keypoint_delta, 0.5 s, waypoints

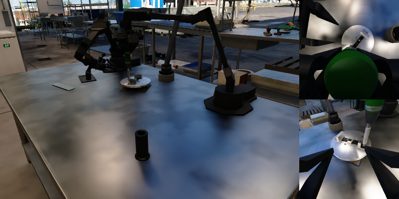R -199 320 1164, 87 46 16, 17 2 -98, 64. L -122 222 1127, -13 93 34, 94 0 34, 30. Camera 438, -1 40 92, 100 3 0

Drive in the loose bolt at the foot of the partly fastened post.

R500500500500500500500499500 L497509502494500495514501502
